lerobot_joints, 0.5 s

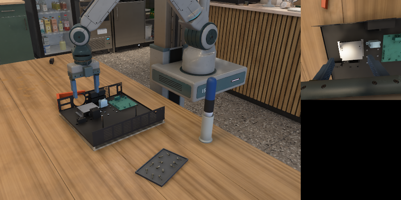R joints 88 38 -20 104 19 41 60, -55 -496 872, 0 -1 -100, -2 100 -1, 80. Torso joints 504. Base. Camera 875 -867 1304, -73 53 -43, 59 81 0
{"j1.pos": 87.7, "j2.pos": 37.6, "j3.pos": -20.2, "j4.pos": 104.1, "j5.pos": 18.9, "j6.pos": 41.5, "j7.pos": 60.3, "grip.pos": 72, "t1.pos": 504.3, "forward.pos": 0.0, "left.pos": 0.0, "turn_left.pos": 0.0}

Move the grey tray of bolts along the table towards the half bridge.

{"j1.pos": 81.9, "j2.pos": 35.2, "j3.pos": -16.3, "j4.pos": 107.9, "j5.pos": 17.8, "j6.pos": 40.2, "j7.pos": 56.7, "grip.pos": 78, "t1.pos": 504.3, "forward.pos": 0.0, "left.pos": 0.0, "turn_left.pos": 0.0}
